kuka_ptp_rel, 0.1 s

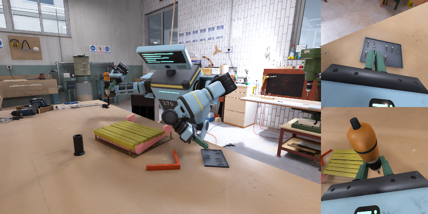R joints 108 57 -35 135 -117 94 50, 518 -244 1022, 80 18 -57, 22 -98 1, 35. L joints 144 37 -131 88 -89 112 161, 506 420 802, -38 69 -62, 87 49 -1, 6. Torso joints 261. Base. Camera 1240 719 1153, -78 -59 -22, -60 80 0

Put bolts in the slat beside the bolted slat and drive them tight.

R: GRIP(0.0)
L: PTP_REL {A1 1.33, A2 0.27, A3 1.96, A4 -0.17, A5 1.04, A6 -0.48, A7 -2.21}
L: GRIP(0.0)
